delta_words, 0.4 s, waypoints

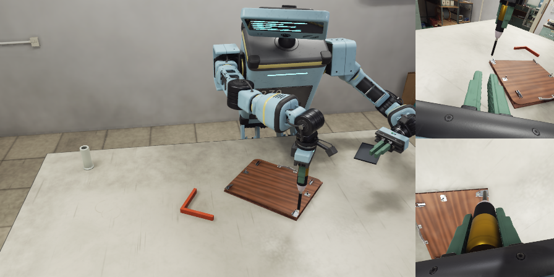R 297 796 1048, 0 100 1, -44 1 -90, 35. L 595 810 1196, -80 23 -55, -57 0 82, 11. Base. Camera 995, -2 52 85, 100 3 0

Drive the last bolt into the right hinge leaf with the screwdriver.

R left 2 down 1 close 10 L right 0 tipaway 0
